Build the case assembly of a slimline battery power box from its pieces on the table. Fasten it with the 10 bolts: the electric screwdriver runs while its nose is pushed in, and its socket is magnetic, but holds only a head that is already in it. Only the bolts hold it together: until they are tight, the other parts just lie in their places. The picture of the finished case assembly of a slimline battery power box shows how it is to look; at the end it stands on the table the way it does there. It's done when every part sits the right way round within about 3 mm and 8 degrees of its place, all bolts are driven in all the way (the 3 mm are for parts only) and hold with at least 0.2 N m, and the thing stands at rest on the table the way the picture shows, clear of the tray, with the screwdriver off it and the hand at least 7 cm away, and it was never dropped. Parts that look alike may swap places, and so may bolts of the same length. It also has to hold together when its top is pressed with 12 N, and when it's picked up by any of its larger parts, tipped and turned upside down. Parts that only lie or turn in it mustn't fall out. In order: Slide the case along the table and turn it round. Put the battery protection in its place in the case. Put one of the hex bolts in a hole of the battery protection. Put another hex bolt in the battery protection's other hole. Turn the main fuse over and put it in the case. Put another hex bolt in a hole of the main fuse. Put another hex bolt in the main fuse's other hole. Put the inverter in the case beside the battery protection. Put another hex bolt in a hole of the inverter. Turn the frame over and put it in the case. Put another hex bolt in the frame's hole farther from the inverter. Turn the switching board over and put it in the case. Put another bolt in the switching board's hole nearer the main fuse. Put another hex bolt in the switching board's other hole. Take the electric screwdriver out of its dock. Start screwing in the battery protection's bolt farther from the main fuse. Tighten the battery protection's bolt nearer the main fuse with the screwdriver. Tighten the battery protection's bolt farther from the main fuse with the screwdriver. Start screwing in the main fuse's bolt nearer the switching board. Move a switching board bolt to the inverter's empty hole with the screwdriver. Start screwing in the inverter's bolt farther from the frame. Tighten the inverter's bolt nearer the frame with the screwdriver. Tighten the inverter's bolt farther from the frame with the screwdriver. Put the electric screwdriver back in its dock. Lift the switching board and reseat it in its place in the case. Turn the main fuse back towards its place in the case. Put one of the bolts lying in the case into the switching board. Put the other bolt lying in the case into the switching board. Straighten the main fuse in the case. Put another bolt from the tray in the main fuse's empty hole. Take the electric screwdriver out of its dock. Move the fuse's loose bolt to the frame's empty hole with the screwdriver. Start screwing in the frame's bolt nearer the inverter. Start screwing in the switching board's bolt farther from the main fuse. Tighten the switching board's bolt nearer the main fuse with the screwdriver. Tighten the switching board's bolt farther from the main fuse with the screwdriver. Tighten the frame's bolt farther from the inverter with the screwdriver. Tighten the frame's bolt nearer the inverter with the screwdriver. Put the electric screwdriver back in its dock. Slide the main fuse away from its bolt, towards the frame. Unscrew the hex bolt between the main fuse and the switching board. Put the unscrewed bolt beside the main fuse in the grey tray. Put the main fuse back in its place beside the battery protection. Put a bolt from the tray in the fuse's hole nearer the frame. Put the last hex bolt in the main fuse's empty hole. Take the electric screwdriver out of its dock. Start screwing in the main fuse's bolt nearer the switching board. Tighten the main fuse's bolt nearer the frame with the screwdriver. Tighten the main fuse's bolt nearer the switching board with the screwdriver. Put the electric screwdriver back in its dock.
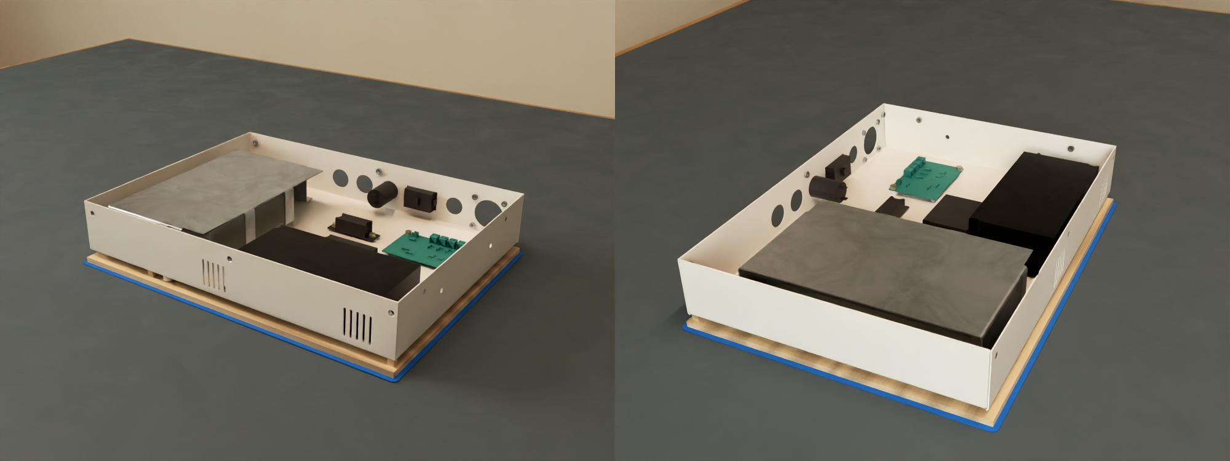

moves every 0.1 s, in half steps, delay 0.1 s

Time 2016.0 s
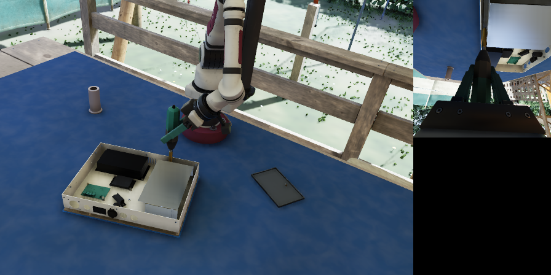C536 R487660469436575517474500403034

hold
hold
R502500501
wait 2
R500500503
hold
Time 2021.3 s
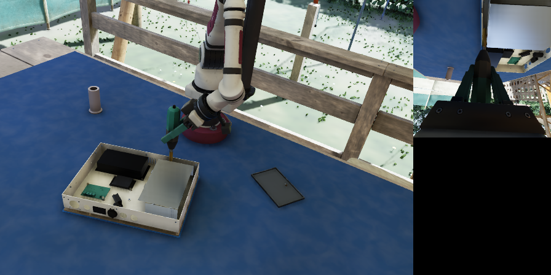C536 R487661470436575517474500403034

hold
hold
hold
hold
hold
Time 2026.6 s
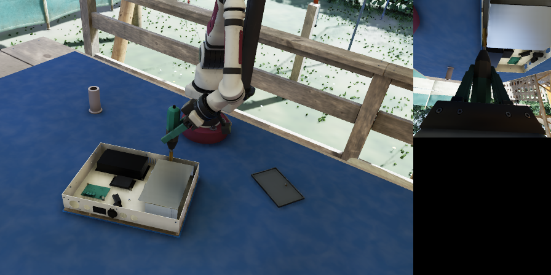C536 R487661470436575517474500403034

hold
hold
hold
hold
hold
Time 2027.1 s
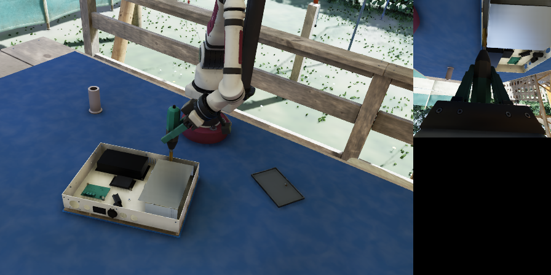C536 R487661470436575517474500403034

hold
hold
hold
hold
hold
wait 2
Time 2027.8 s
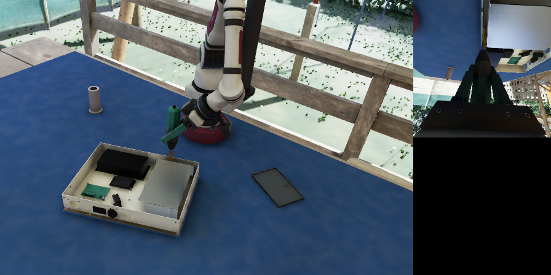C536 R487661470436575517474500403034

hold
hold
hold
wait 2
R500500500
hold
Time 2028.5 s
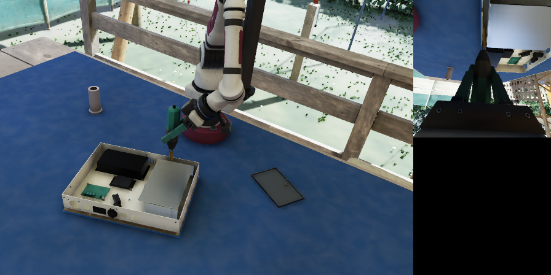C536 R487661470436575517474500403034

R500502500
hold
hold
hold
hold
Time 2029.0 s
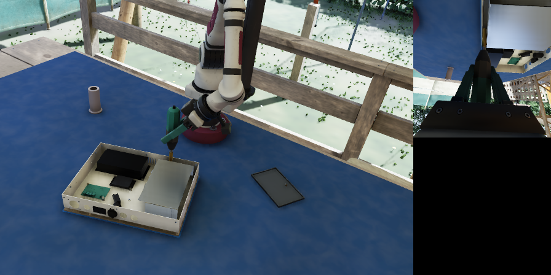C536 R487661470436575517474500403034

hold
hold
hold
hold
hold
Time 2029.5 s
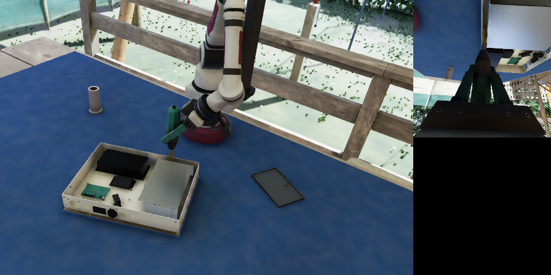C536 R487661470436575517474500403034

hold
R500498500
R502496501
hold
hold
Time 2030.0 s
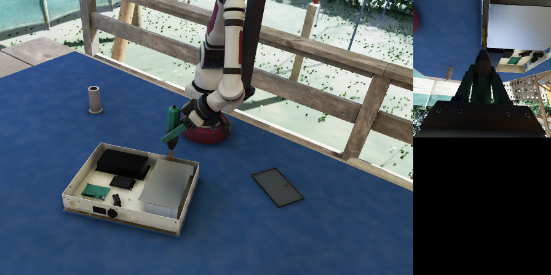C536 R487661470436575517474500403034

R500500500
R500504500
hold
hold
hold
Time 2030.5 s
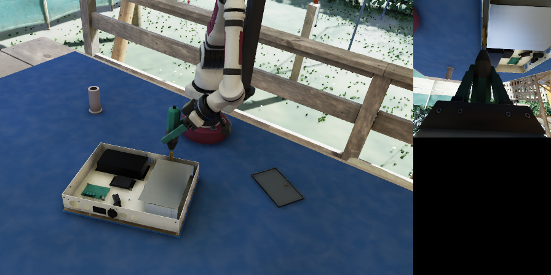C536 R487661470436575517474500403034

hold
hold
hold
hold
R500500500
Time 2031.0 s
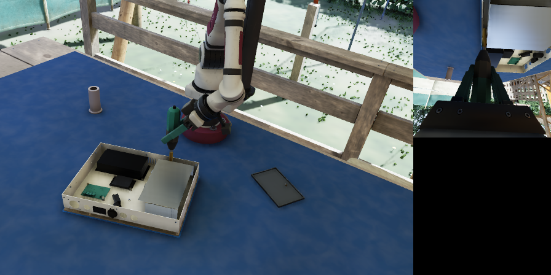C536 R487661470436575517474500403034

R500498500
R500496500
hold
hold
R503500500
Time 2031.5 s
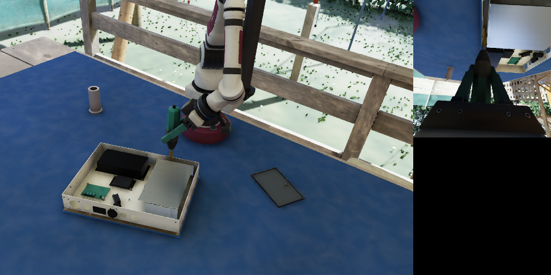C536 R487661470436575517474500403034

R503502500
R502502501
hold
hold
hold
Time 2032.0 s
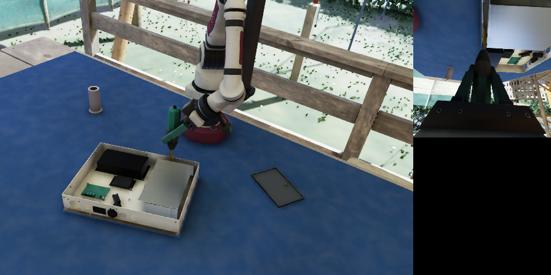C536 R488661470436575517475500403034

hold
hold
hold
hold
R500498500
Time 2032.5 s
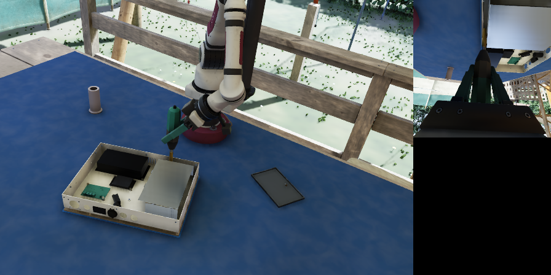C536 R488661470436575517474500403034

R500496500
R502496501
hold
R503502500
R503504500
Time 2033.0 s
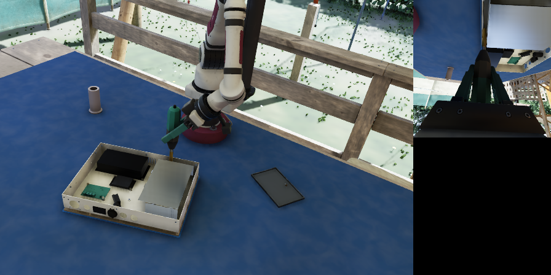C536 R488661470436575517474500403034

hold
R502502501
hold
hold
hold
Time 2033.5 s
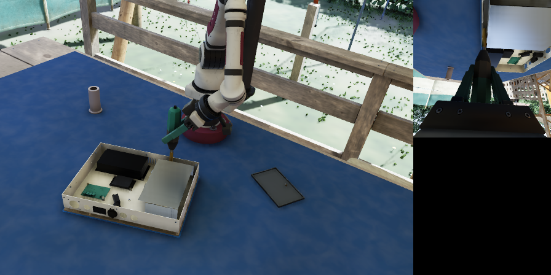C536 R488661470436575517474500403034

hold
hold
hold
R502500501
R503496500
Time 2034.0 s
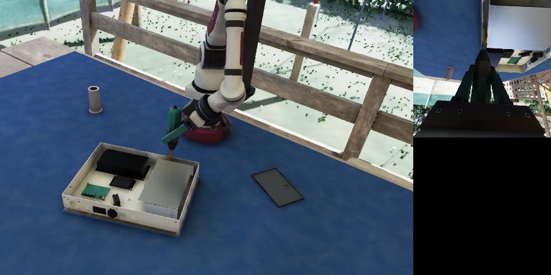C536 R488661470436575517474500403034

hold
hold
R500502500
R500504500
hold
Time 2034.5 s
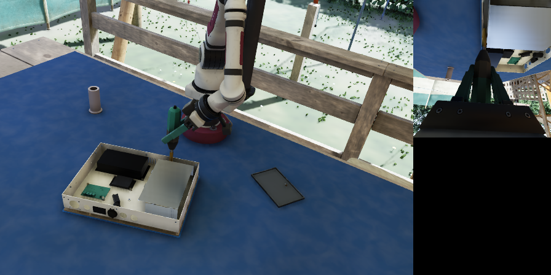C536 R488661470436575517474500403034

hold
hold
hold
hold
hold
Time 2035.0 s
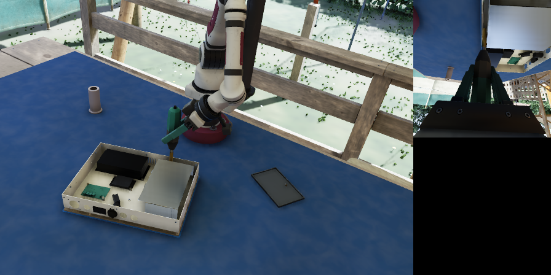C536 R488661470436575517474500403034

hold
hold
R503500500
R503496500
hold
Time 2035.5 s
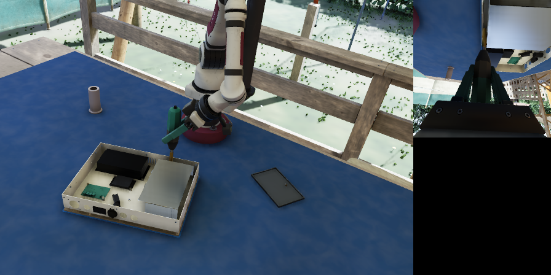C536 R488661470435574517474500403034

hold
R500500500
R500502500
hold
hold
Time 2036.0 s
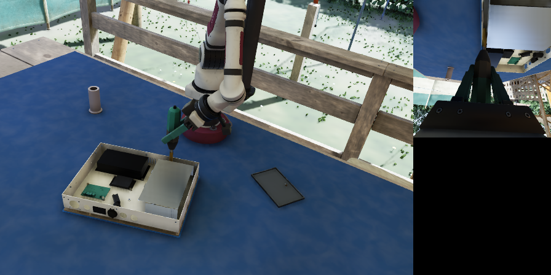C536 R488661470436575517474500403034

hold
hold
hold
hold
hold
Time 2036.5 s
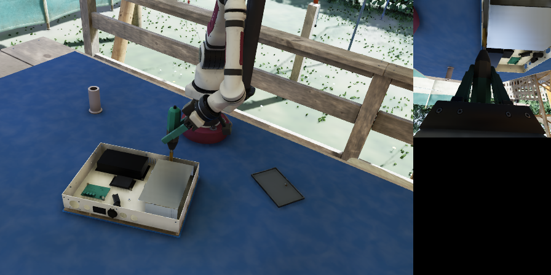C536 R488661470436575517474500403034

hold
hold
R503496500
hold
hold
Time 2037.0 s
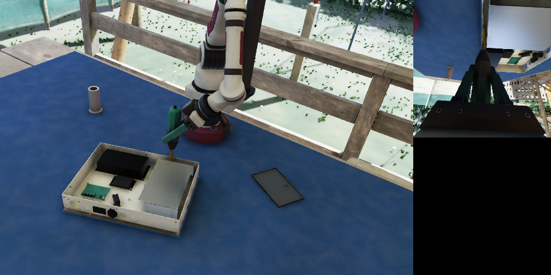C536 R488661470436575517474500403034

hold
R503502500
hold
hold
hold
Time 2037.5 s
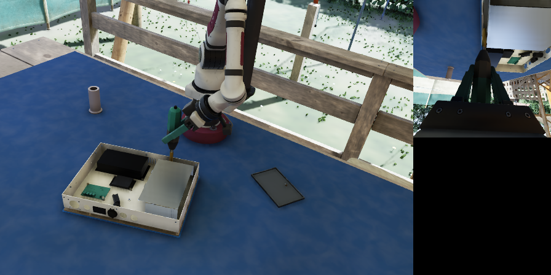C536 R488661469435574517474500403034

hold
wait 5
R503498500
R503496500
hold
hold
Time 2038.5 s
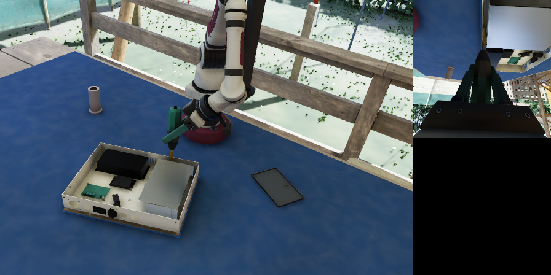C536 R488661469436575517474500403034

R503500500
R503502500
hold
hold
hold
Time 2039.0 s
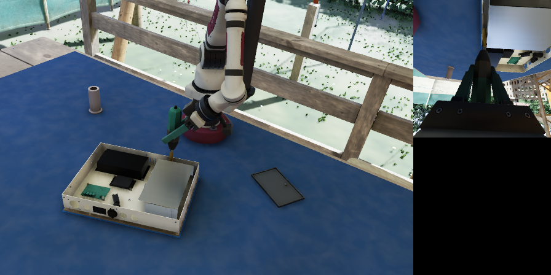C536 R488661469435574517474500403034

hold
hold
hold
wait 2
R502498501
R502496501
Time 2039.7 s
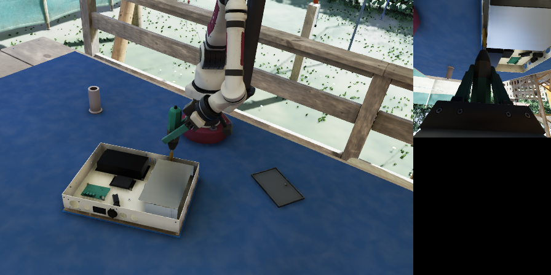C536 R488661469435574517475500403034

R500496500
R500498500
R500502500
R502504501
hold
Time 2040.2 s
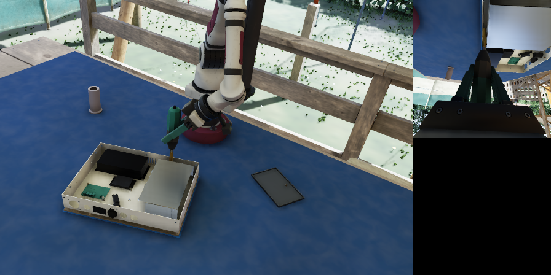C536 R488661470436575517474500403034

hold
hold
hold
hold
hold
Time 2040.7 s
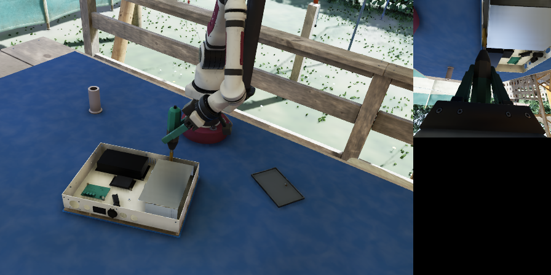C536 R488661470436575517475500403034

hold
hold
R500498500
R502496501
R503496500
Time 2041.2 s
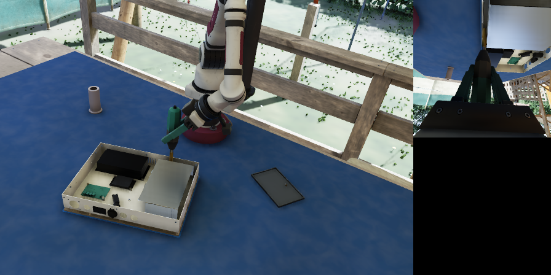C536 R488661470436575517474500403034

hold
R504500498
R503502500
R503502500
hold
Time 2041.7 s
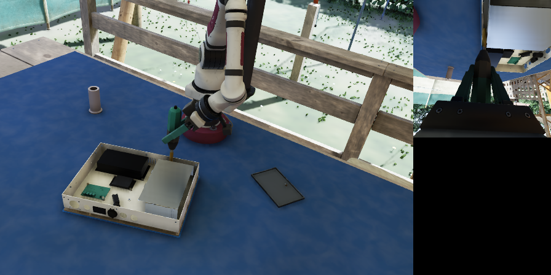C536 R488661470435574517474500403034

hold
hold
hold
hold
hold
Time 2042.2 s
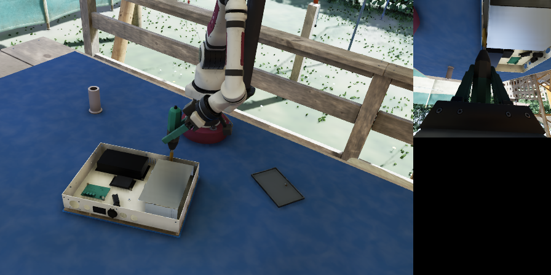C536 R488661469435574517474500403034

hold
R503498500
R503496500
R503496500
hold
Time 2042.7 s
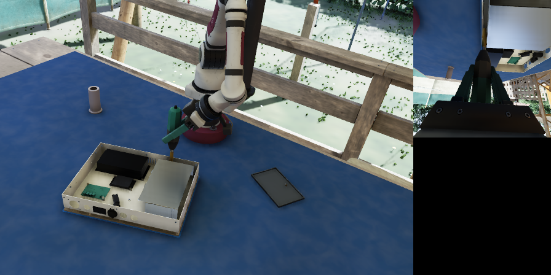C536 R488661469435574517474500403034

R504500498
R504504498
hold
hold
hold
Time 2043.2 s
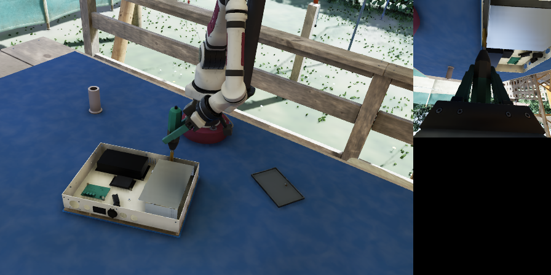C536 R488661469435574517474500403034

hold
hold
hold
hold
hold
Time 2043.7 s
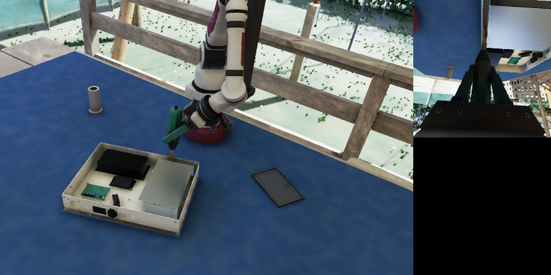C536 R488661469435574517474500403034

R503500500
R503498500
R500496500
R497498500
hold
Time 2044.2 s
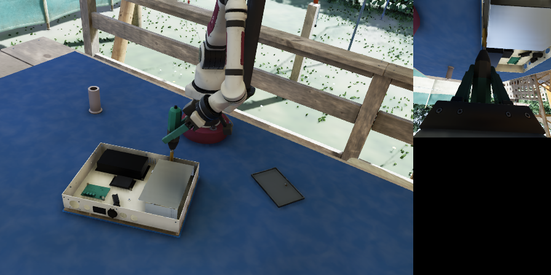C536 R488661469436575517474500403034

R500502500
R502504501
hold
hold
hold
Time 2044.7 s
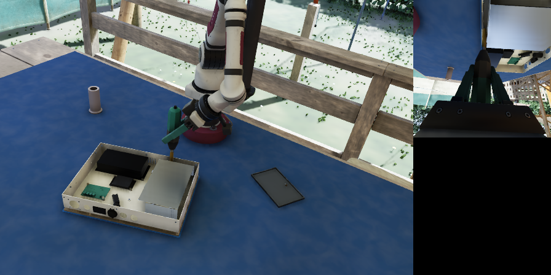C536 R488661470436575517474500403034

hold
hold
hold
hold
R500500500
R500498500
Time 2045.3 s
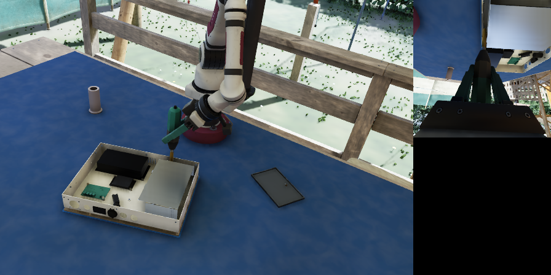C536 R488661470436575517474500403034

R500496500
R499498502
hold
R499500502
R500502500
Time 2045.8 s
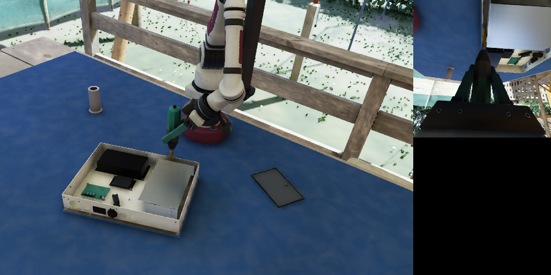C536 R488661470437576517474500403034

hold
hold
hold
hold
hold
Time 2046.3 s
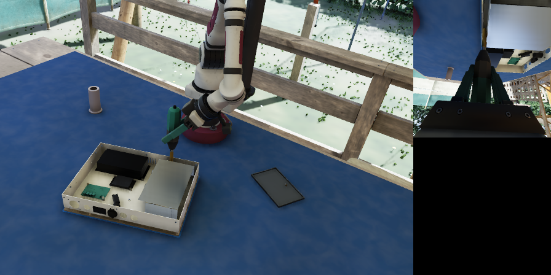C536 R488661470436575517474500403034

hold
hold
hold
R500498500
R500496500
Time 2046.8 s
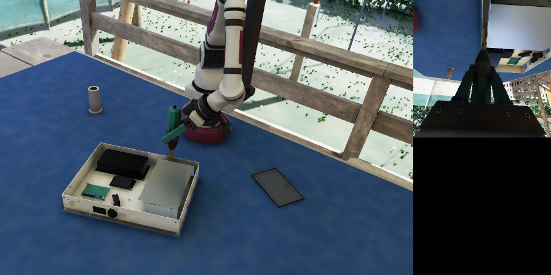C536 R488661470436575517474500403034

hold
hold
R499500502
R499502502
hold
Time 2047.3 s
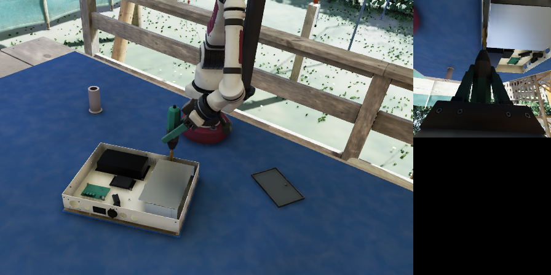C536 R488661470437576516475500403034

hold
hold
hold
hold
hold
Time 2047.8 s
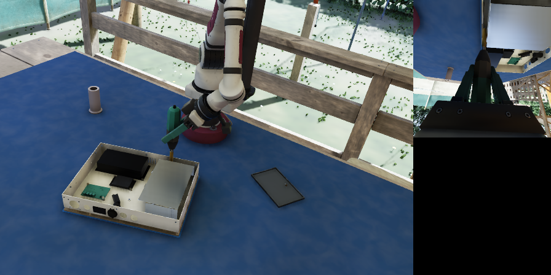C536 R488661470437576517474500403034

hold
hold
hold
hold
hold
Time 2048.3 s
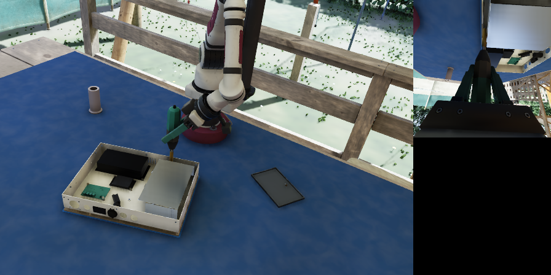C536 R488661470437576517474500403034

hold
hold
hold
hold
hold
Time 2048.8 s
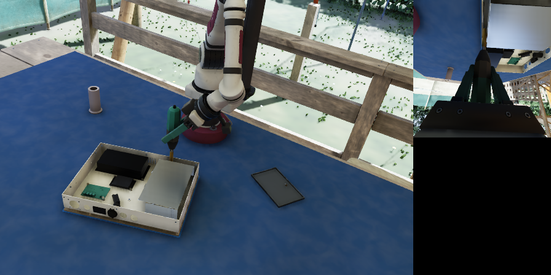C536 R488661470437576516474500403034

hold
hold
hold
hold
hold
hold
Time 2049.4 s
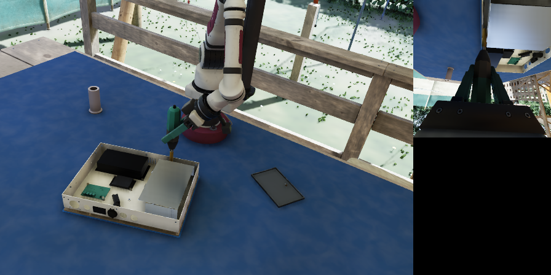C536 R488661470437576516474500403034

hold
hold
hold
hold
hold
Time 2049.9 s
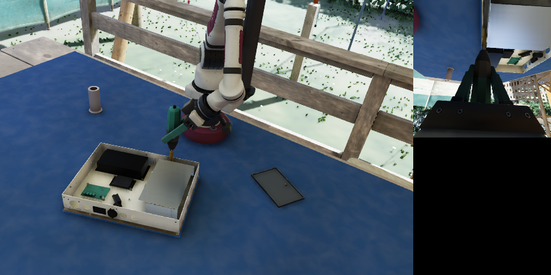C536 R488661470437576516474500403034

hold
hold
hold
hold
hold
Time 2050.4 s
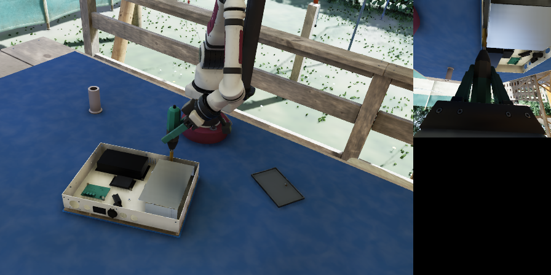C536 R488661470437576517474500403034

hold
hold
hold
hold
hold
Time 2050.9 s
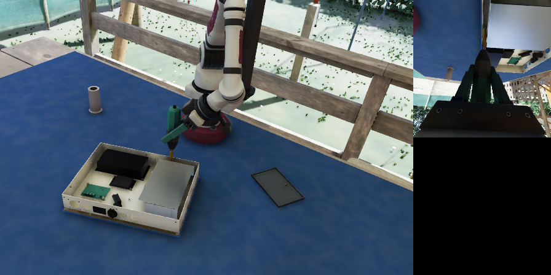C536 R488661470437576517474500403034

hold
hold
hold
hold
hold
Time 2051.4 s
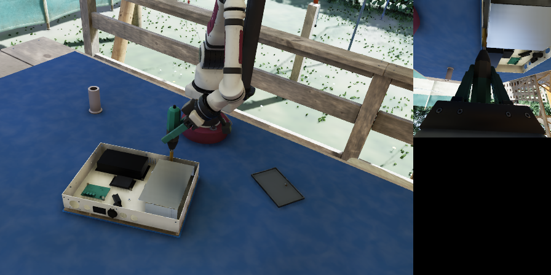C536 R488661470437576517474500403034

hold
hold
hold
hold
hold
